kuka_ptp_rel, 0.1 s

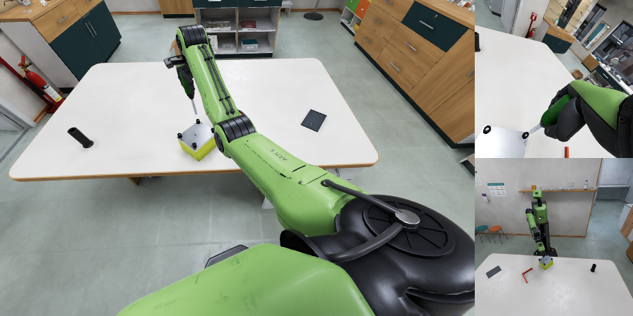R joints 63 -7 59 -85 -7, 739 -79 1033, 0 -2 -100, 98 19 -1, 28, tips 15 24 124, 24 68 125, 5 65 125, -10 43 56. Torso joints 692. Base. Head -22 56. Camera 117 -27 1435, 52 -21 -83, -38 -93 0

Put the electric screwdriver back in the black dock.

GRIP(12.8)
